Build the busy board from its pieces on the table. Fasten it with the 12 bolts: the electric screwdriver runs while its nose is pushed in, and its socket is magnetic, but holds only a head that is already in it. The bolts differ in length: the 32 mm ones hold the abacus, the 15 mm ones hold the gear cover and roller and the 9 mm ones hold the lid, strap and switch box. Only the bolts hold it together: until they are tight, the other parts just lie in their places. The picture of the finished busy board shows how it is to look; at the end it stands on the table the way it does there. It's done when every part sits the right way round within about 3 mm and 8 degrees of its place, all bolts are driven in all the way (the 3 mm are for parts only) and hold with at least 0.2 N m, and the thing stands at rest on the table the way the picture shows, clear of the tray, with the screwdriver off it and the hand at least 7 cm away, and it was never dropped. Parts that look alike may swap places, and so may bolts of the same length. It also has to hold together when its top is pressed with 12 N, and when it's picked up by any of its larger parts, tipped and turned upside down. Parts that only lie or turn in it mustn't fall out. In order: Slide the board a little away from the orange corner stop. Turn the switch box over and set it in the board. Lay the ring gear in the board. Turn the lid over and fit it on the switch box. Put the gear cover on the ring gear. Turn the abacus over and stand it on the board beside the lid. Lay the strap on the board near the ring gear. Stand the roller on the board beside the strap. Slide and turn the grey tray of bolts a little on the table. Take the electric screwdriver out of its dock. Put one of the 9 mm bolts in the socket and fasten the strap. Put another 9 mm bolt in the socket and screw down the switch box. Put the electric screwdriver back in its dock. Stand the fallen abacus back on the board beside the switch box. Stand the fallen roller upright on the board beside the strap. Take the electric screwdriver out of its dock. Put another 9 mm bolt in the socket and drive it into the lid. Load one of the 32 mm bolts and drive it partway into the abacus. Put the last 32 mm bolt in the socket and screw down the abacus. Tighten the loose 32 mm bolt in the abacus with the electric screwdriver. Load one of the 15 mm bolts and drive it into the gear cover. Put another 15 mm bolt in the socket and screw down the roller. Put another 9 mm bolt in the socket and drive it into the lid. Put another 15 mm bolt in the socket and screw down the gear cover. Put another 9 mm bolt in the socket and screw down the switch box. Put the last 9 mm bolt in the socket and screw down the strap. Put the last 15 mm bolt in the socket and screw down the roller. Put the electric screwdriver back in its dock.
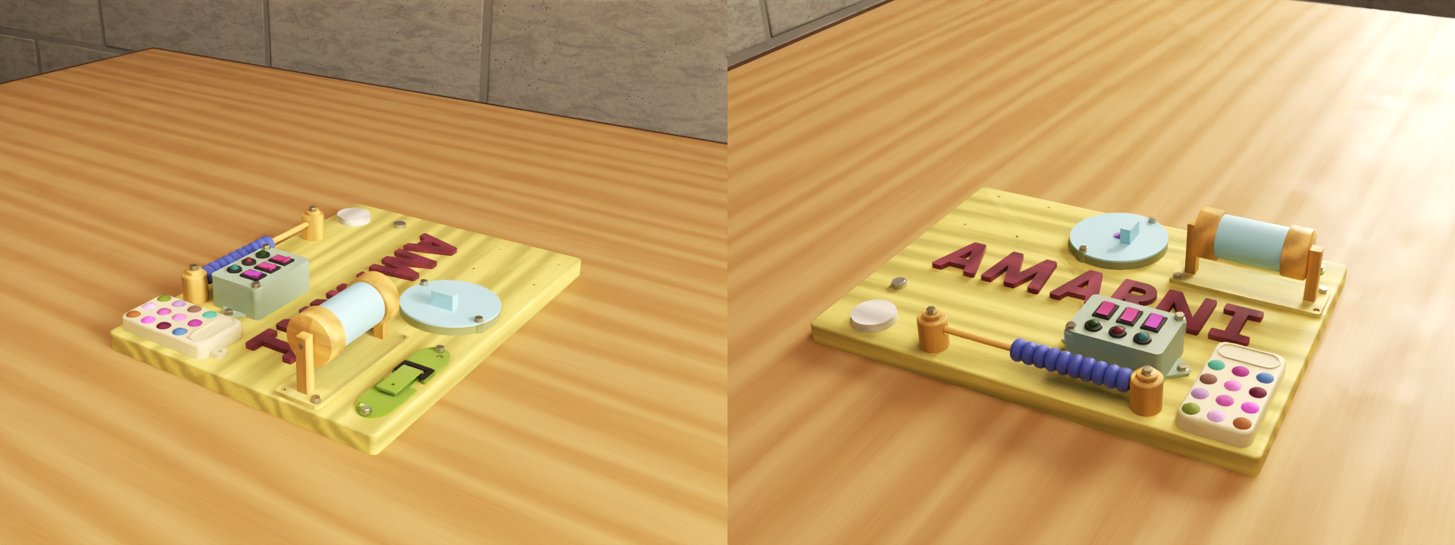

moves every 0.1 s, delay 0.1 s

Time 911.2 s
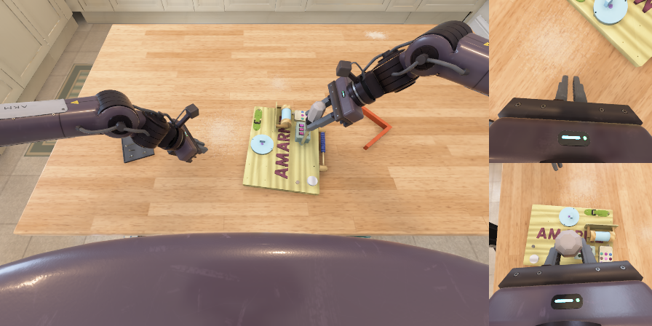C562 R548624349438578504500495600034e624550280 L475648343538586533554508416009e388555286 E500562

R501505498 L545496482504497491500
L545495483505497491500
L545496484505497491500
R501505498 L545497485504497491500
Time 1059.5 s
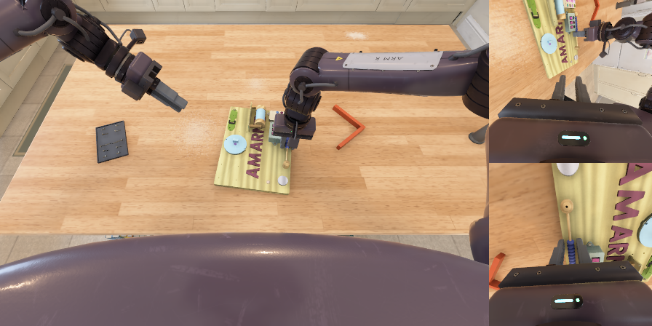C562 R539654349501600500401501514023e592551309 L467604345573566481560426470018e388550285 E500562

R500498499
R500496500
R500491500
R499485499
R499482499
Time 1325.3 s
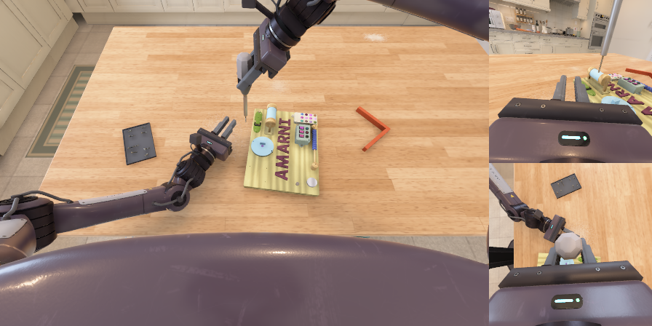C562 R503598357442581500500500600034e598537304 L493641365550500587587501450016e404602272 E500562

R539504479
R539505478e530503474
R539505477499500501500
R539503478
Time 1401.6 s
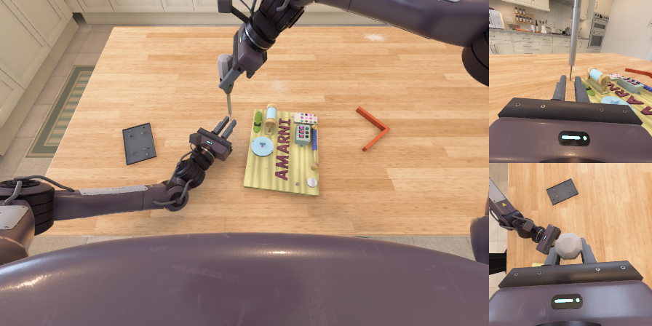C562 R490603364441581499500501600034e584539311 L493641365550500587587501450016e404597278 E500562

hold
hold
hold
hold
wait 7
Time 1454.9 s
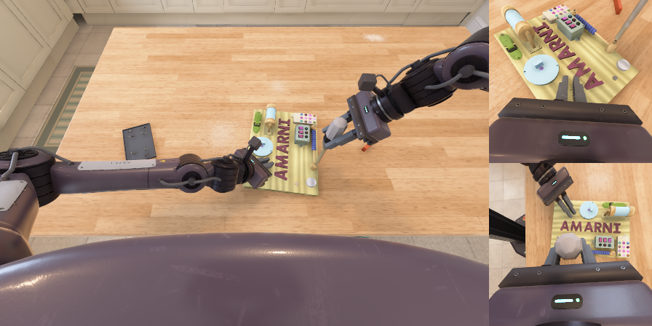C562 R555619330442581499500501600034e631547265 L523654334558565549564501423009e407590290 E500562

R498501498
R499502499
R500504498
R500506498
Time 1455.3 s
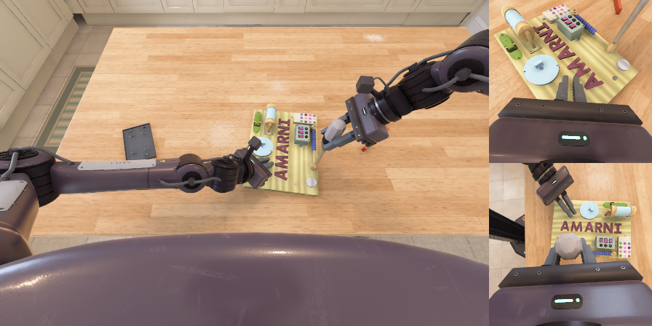C562 R555620330442581500500500600034e631547266 L523654334558565549564501423009e407590290 E500562

R500507499
hold
R499505499
hold
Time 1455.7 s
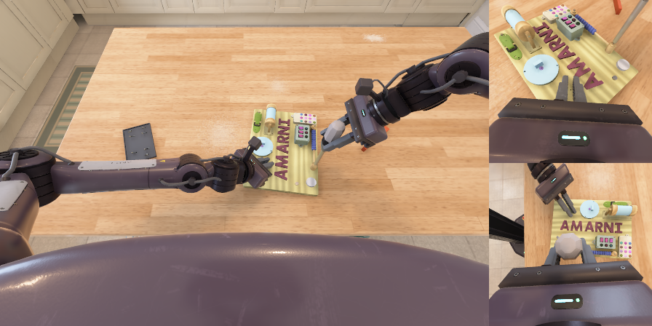C562 R555621331441581500500500600034e631548266 L524654334558565549564501423009e407590290 E500562

R499503498
R499502497
hold
R500503497
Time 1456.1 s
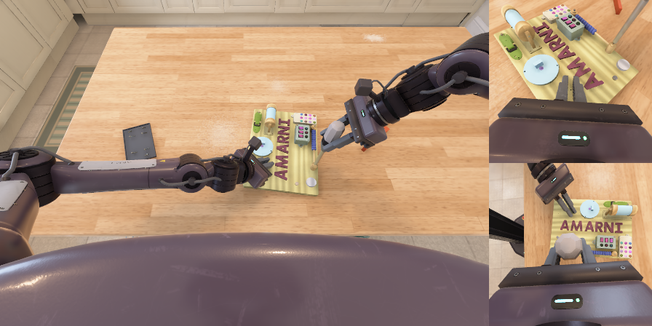C562 R555621330442581500500500600034e631548266 L524654334558565549564501423009e407590290 E500562

hold
R500503498
hold
R499503499
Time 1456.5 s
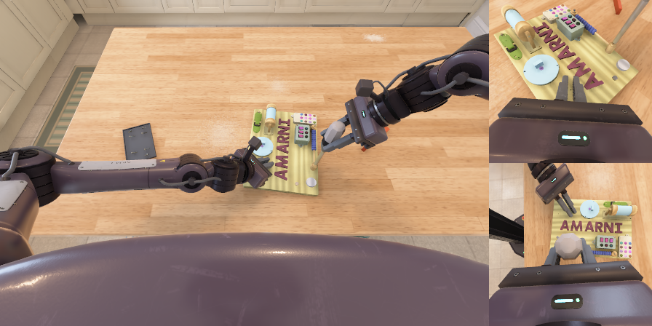C562 R555621330441581500500500600034e631548265 L524654334558565549564501423009e407590290 E500562

hold
hold
R499503498
hold
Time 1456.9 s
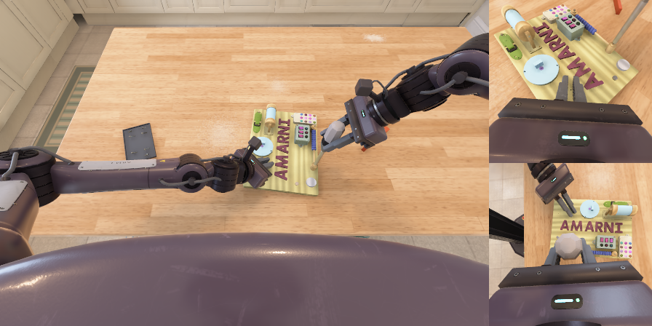C562 R555621330442581500500500600034e631548266 L524654334558565549564501423009e407590290 E500562

hold
R499503498
hold
R499503498
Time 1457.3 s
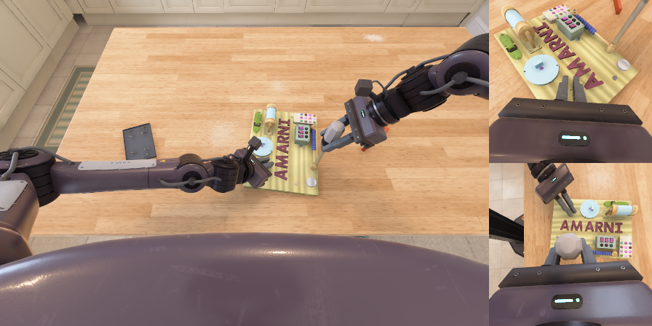C562 R555622330442581500500500600034e631548266 L524654334558565549564501423009e407590290 E500562

hold
hold
hold
R499503498
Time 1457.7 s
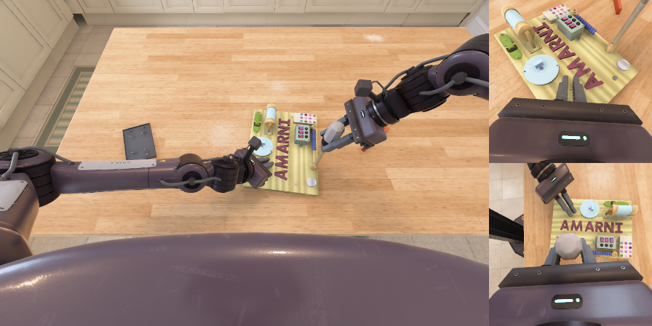C562 R555622330442581500500500600034e631548266 L524654334558565549564501423009e407590290 E500562

hold
hold
R499504498
R500504498
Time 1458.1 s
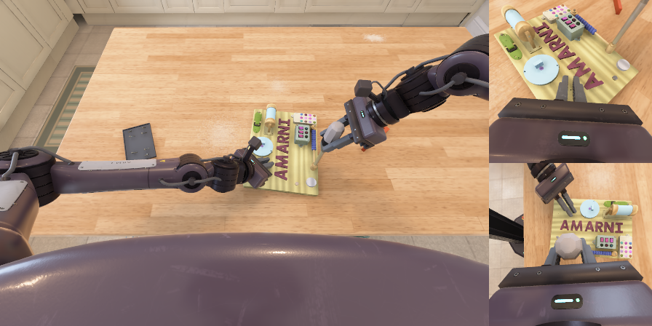C562 R555622330442581500500500600034e631548266 L524654334558565549564501423009e407590290 E500562

hold
hold
hold
hold
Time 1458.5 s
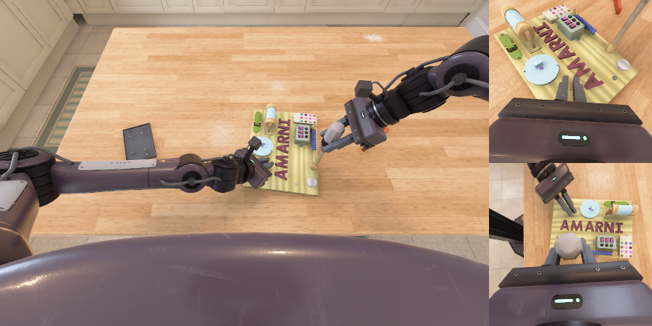C562 R555622330441581500500500600034e631548266 L524654334558565549564501423009e407590290 E500562

hold
hold
R499504498
hold
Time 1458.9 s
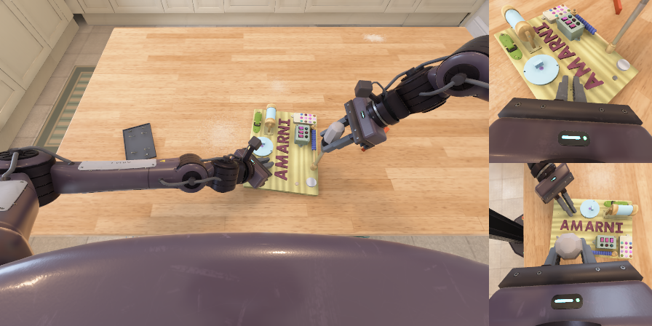C562 R555622330441581500500500600034e631548266 L524654334558565549564501423009e407590290 E500562

R499503498
hold
hold
hold
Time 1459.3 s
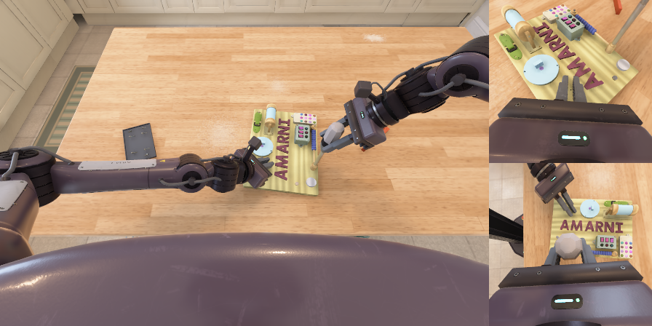C562 R555622330442581500500500600034e631548266 L524654334558565549564501423009e407590290 E500562

R499503499
hold
hold
hold
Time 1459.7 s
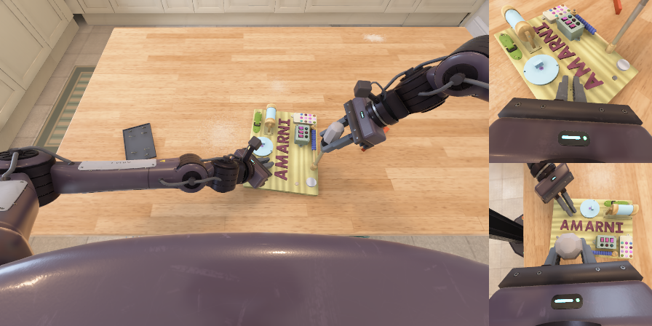C562 R555622330442581500500500600034e631548266 L524654334558565549564501423009e407590290 E500562

hold
hold
R500503498
hold
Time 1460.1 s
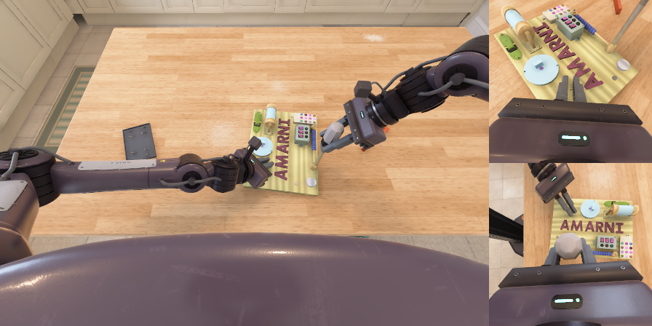C562 R555622330441581499499500600034e630548266 L524654334558565549564501423009e407590290 E500562

R499504498
hold
hold
hold
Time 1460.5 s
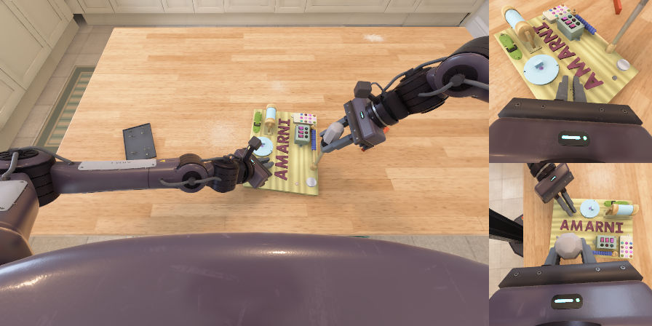C562 R555623330441581500500500600034e631548266 L524654334558565549564501423009e407590290 E500562

hold
hold
hold
R499504498
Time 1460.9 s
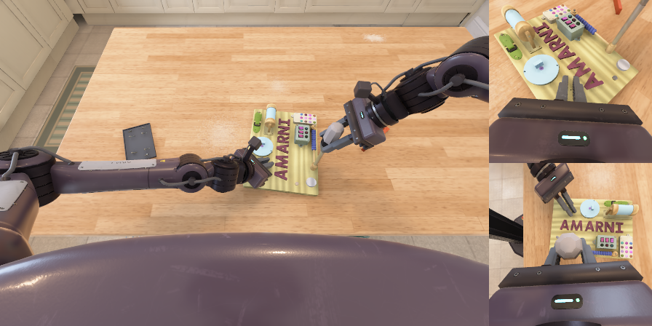C562 R555623330441581500500500600034e631548266 L524654334558565549564501423009e407590290 E500562

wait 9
R500503498 L499501500
L499503500
R499501498 L499504499
R499500499 L499503499
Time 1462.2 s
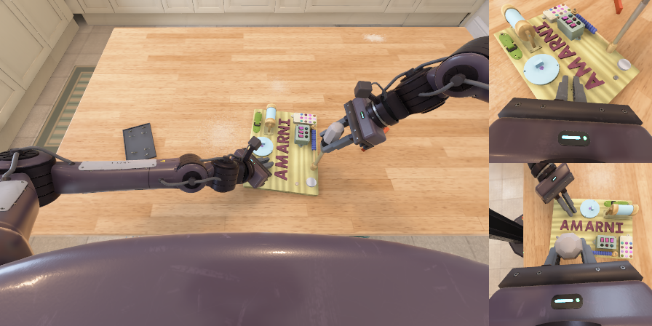C562 R555623330441581500500500600034e631548266 L523655335558565549564501423009e407590290 E500562

R499500499 L499503499
R499499499e499496503 L499503499
R499498499 L498503499
R499498499 L498503499
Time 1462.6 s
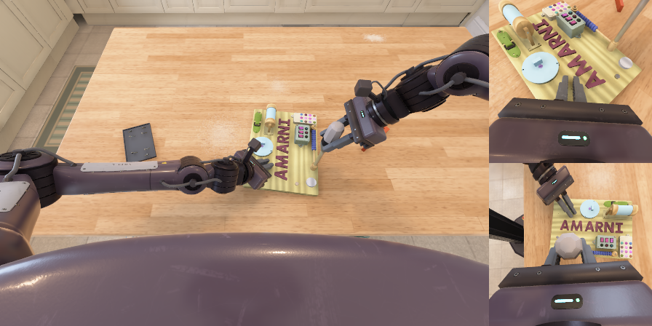C562 R555622330441581500500500600034e630547266 L523656334558565549564501423009e408591290 E500562

R499498499 L498504499
R499497499
R499495499 L497504498
R499493499
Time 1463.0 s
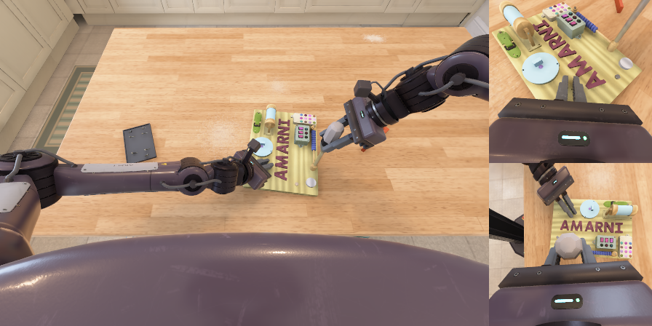C562 R555622330442581500500500600034e630547266 L523657335559564550564501423009e407591289 E500562

R499489499
R499488499
R499489500
R499492500
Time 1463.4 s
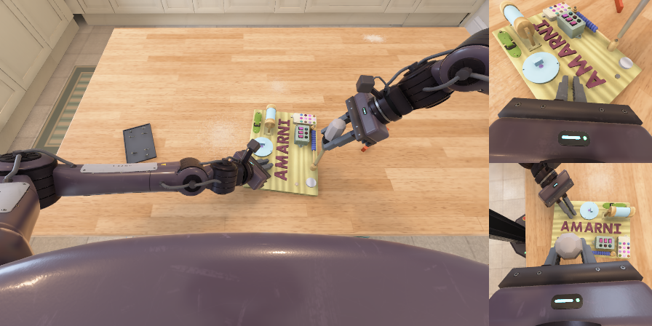C562 R555619330442581500500500600034e631547266 L523657334559564550564501423009e407591289 E500562

hold
hold
hold
hold
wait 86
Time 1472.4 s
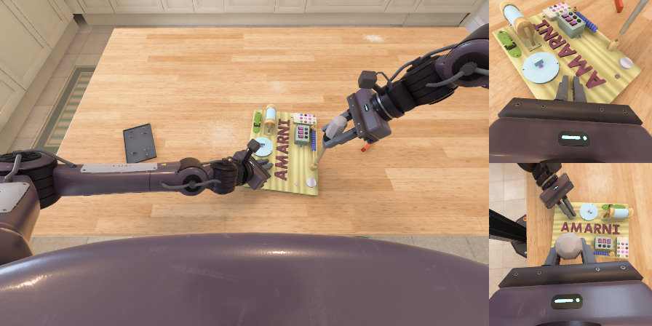C562 R555617330442581500500500600034e631546266 L523657334559564550564501423009e407591289 E500562

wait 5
R500497499
R499495499 L499503498
R499492499 L499501498
R498489499 L499497499
R496486500 L498493499
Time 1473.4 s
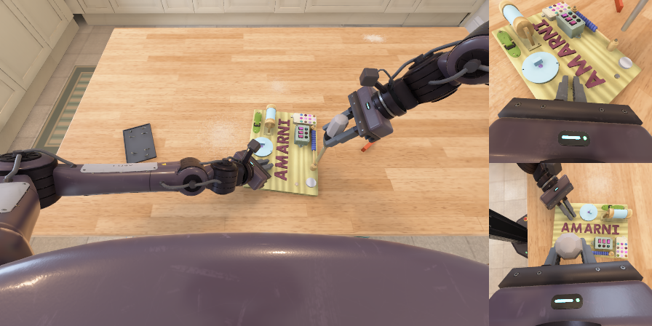C562 R555615330442581499500501600034e631546265 L523656334558564549564501423009e407591289 E500562

R491486503 L498486500499499500500
R486488506 L496483501498498499500
R480490509 L488484503494495498500
R476492512e489491523 L479487505490491497500
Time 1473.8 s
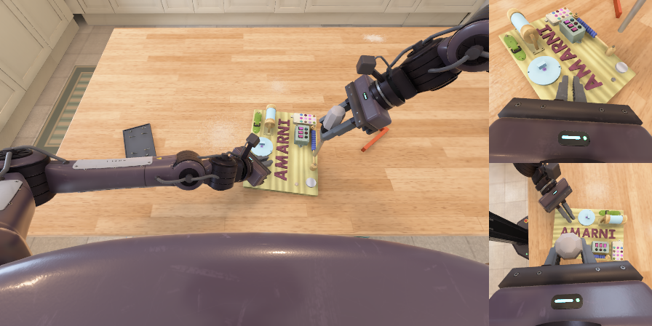C562 R550610333442581500500501600034e629545268 L522651335558565549566498425009e406589289 E500562

R474493512 L469494508485486495500
R474493513 L461501509480481494500
R474494512 L456503510478479494500
R474494512 L455502512479478495500
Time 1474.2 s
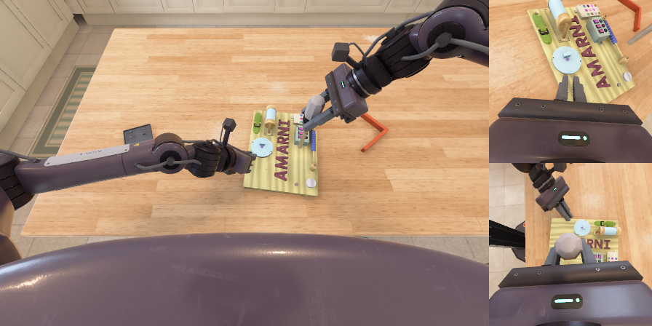C562 R540608338442581499500501600034e625543277 L507650338552573544580476445009e399586285 E500562

R475494512 L455503512479477496500e487490496
R476494512e483494521 L455503511479476496500
R476493512500500500500 L455503511480475496500
R476491512 L456503510481474497500
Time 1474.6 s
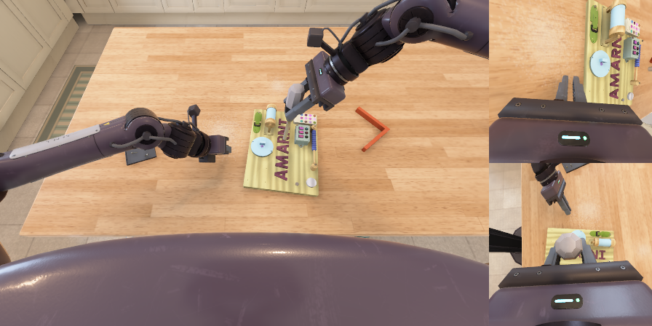C562 R529606344442581499500501600034e619540286 L487651344543583536590459487009e393580282 E500562

R475492511 L455503510482474498500
R474492511 L455502512483473498500
R475493511 L456502511484473499500
R476494511 L456502510484473500500
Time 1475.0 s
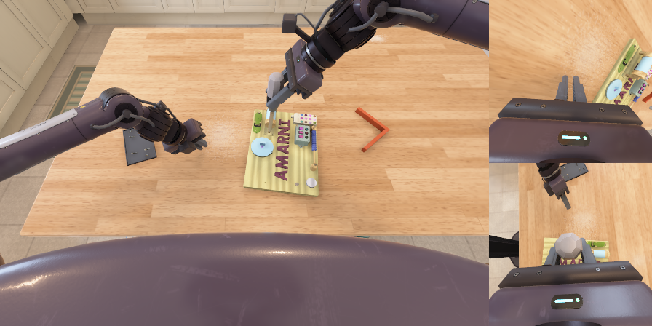C562 R518603350442581499500501600034e611538295 L467653349533590528584458535009e390577279 E500562

R475494511 L456503510485472500500
R475493512e475494516 L456504510486472501500
R475493512 L456504510487471502500
R475493511 L456502511488471502500
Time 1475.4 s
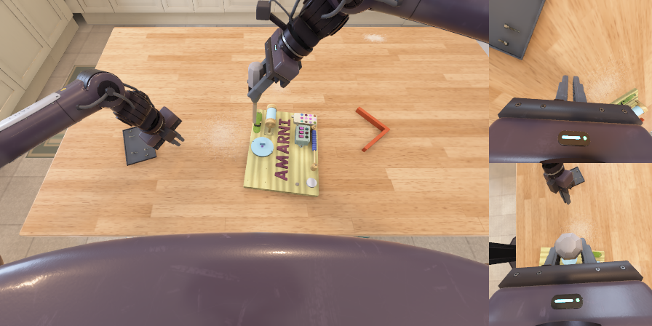C562 R507600355442581499500501600034e601536302 L447654353522596519560471574009e389575280 E500562

R476493510 L456502510488471503500
R477493510 L456502510489471504500
R479494510 L457501511490471505500e510490518
R482495509 L457500511491471506500e511486520
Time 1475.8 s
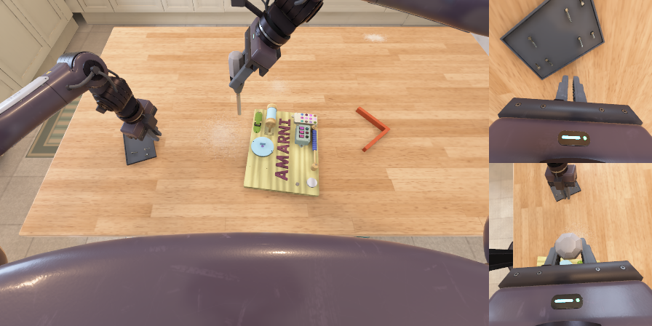C562 R496598360442581499500501600034e591535307 L428655358512599509522488597009e392574283 E500562

R487495507 L459499510493472506500e513486520
R493496504 L466500507494476505500
R498497500 L475500505496483504500
L485500502497490503500
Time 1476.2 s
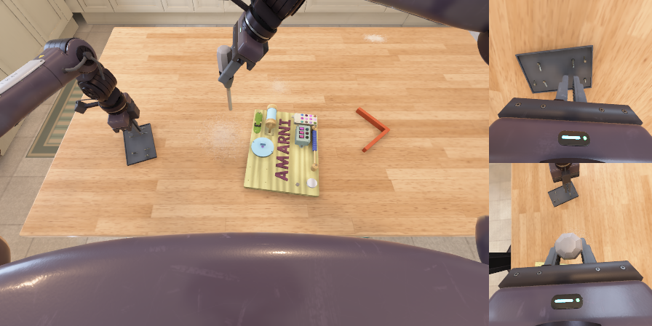C562 R490598363442582499500501600034e584534310 L411656362503600501484500599009e396569290 E500562

L494499500499495502500
L499499499
hold
hold
hold
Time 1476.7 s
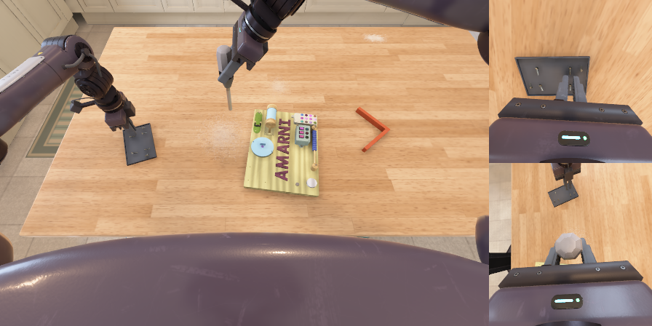C562 R490597363442581499500501600034e584534310 L408656362501600499477501597009e398569292 E500562

hold
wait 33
L500501498500499500500
L498503498500497500500
L498505497500495500500
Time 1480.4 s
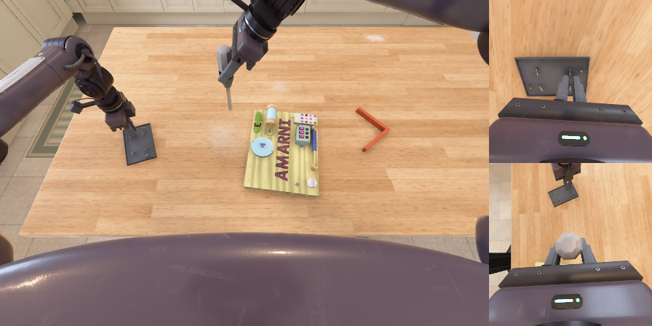C562 R490597363442581499500501600034e584534310 L408657362501600499476501597009e398569292 E500562

L498506497500495500500
L498506497501496500500
L500504497501497500500
L500503497
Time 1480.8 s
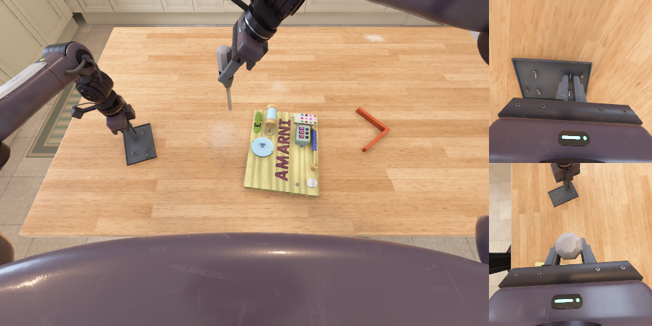C562 R490597363442581499500501600034e584534310 L407660362501600500469500595009e398571292 E500562

L501502498500500500503
L501501498500500500503
L501500498500500501503
L501499499500500501503
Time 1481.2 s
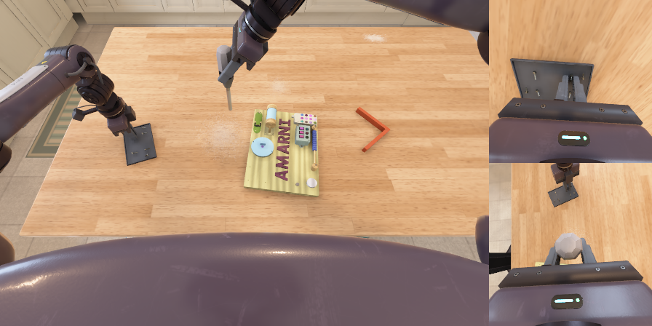C562 R490597363442581499500501600034e584534310 L407661361501600500469500595009e398571291 E500562

L501499499500500500503
L501499499500500500495
hold
hold
hold
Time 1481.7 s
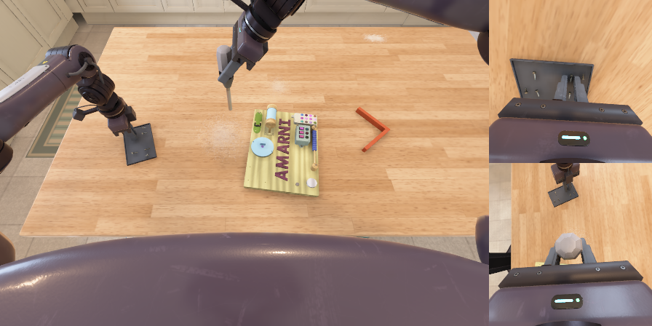C562 R490597363442581499500501600034e584534310 L407661361500600500469501595012e398571292 E500562

L500499498
hold
L499499498
L499499498
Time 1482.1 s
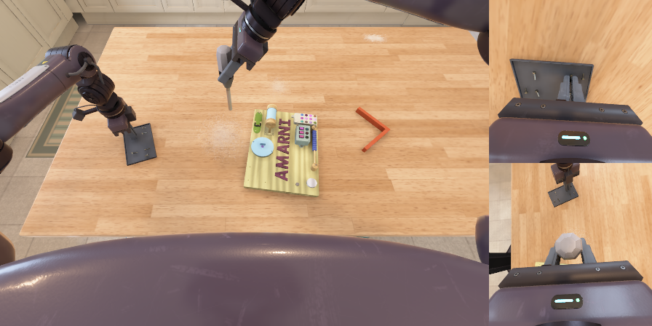C562 R490597363442581499500501600034e584534310 L407661361500600500469500595004e398571292 E500562

L498499498
L499499498500500500495
hold
hold
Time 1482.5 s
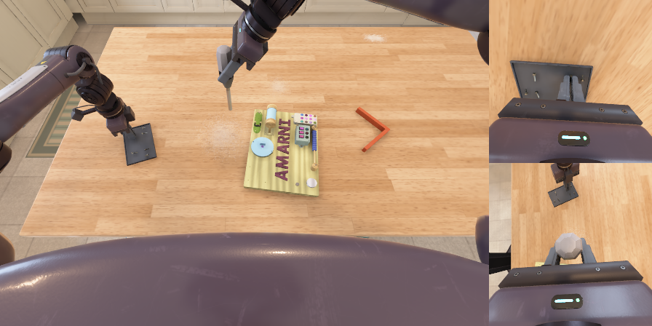C562 R490597363442581499500501600034e584534310 L406661361500600500469501595004e398571292 E500562

hold
hold
hold
L501498498
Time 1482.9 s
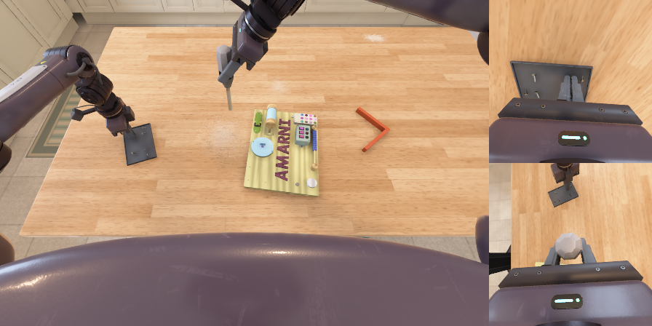C562 R490597363442581499500501600034e584534310 L406661361500600500469501595002e398571292 E500562

L501497498
L501495498
L502491499
L503488499501501500500
L505486498502503499500
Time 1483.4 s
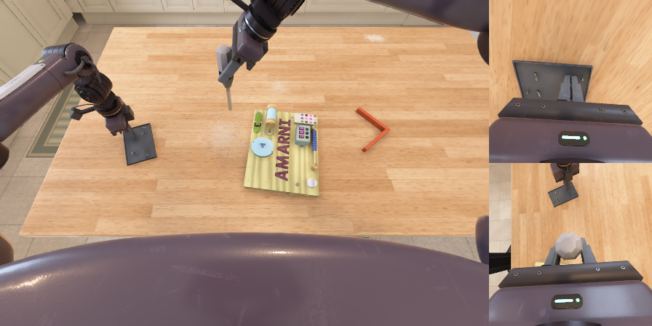C562 R490597363442581499500501600034e584534310 L406660361500600500469501595002e398571291 E500562

L510485498505508498500
L519487500509515496500
L527490500513520495500
L533493500516524495500
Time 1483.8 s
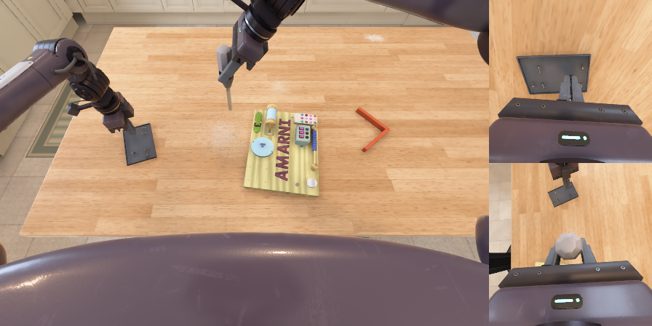C562 R490597363442581499500501600034e584534310 L410654361504600507481494598002e392569286 E500562

L536495500519527496500
L537496500520528498500
L536496500521527499500e488498481
L536496501523526501500
